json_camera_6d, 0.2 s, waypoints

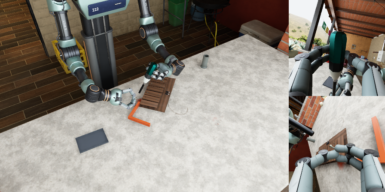R -49 20 1208, 89 14 43, -18 98 5, 0, tips 0 -5 128, 12 4 130, -12 4 129. L 35 -122 1090, -64 17 -75, -63 -68 38, 27, tips 0 23 145, 12 -21 147, -12 -22 146. Base. Camera 964, 0 -71 -70
{"right": {"position": [-0.049, 0.020, 1.208], "rotation": [0.414, 0.116, -0.903, -0.176, 0.983, 0.046], "gripper": 0.000, "thumb": [0.000, -0.005, 0.128], "index": [0.012, 0.004, 0.130], "middle": [-0.012, 0.004, 0.129]}, "left": {"position": [0.035, -0.122, 1.090], "rotation": [0.443, -0.714, -0.542, -0.626, -0.679, 0.384], "gripper": 0.027, "thumb": [0.000, 0.023, 0.145], "index": [0.012, -0.021, 0.147], "middle": [-0.012, -0.022, 0.146]}, "base": [0.000, 0.000, 0.000]}

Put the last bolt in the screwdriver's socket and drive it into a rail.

{"right": {"position": [-0.049, 0.021, 1.209], "rotation": [0.414, 0.116, -0.903, -0.176, 0.983, 0.046], "gripper": 0.000, "thumb": [0.000, -0.002, 0.127], "index": [0.012, 0.002, 0.128], "middle": [-0.012, 0.001, 0.128]}, "left": {"position": [0.035, -0.123, 1.089], "rotation": [0.444, -0.714, -0.542, -0.625, -0.679, 0.383], "gripper": 0.012, "thumb": [0.000, -0.005, 0.133], "index": [0.012, 0.001, 0.138], "middle": [-0.012, -0.001, 0.138]}, "base": [0.000, 0.000, 0.000]}
